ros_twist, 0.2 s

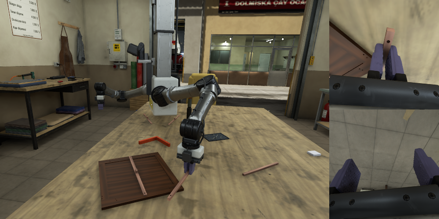R 491 -197 841, 0 0 -100, 0 100 0, 94. L 26 798 811, -1 0 -100, -78 62 1, 9. Base. Camera 260 1446 1235, -19 -95 -25, -98 19 2

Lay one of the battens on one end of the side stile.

right_twist: {linear: {x: 0.000, y: 0.000, z: 0.000}, angular: {x: 0.00, y: 0.00, z: 0.00}}
right_gripper: {position: 0.094}
left_twist: {linear: {x: 0.079, y: -0.193, z: 0.012}, angular: {x: 0.01, y: 0.01, z: 0.70}}
left_gripper: {position: 0.008}
cmd_vel: {linear: {x: 0.000, y: 0.000}, angular: {z: 0.00}}
